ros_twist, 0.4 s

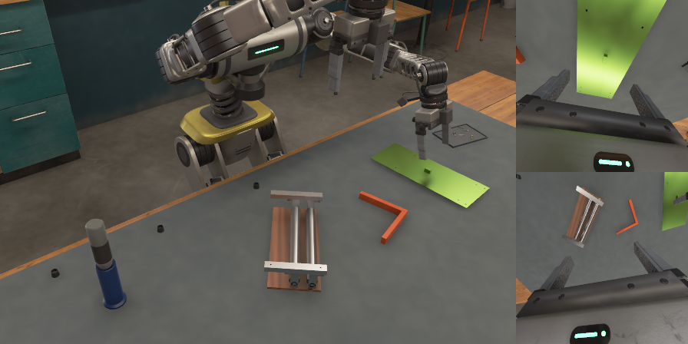R 461 -57 418, 0 0 -100, 0 100 0, 110. L 446 337 96, 28 2 -96, -8 100 0, 110. Base. Camera 998 -710 785, -64 50 -59, 61 79 1

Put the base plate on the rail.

right_twist: {linear: {x: 0.000, y: 0.000, z: 0.000}, angular: {x: 0.00, y: 0.00, z: 0.00}}
right_gripper: {position: 0.110}
left_twist: {linear: {x: 0.000, y: 0.000, z: -0.010}, angular: {x: 0.00, y: 0.00, z: 0.00}}
left_gripper: {position: 0.074}
cmd_vel: {linear: {x: 0.000, y: 0.000}, angular: {z: 0.000}}
